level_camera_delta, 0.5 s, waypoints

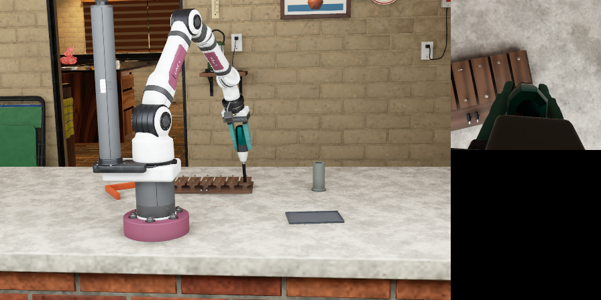R 49 342 1919, 18 93 31, 93 -6 -36, 34. Camera 487, 0 18 98, 100 2 0

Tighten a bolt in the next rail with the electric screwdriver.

R500507500501500500466
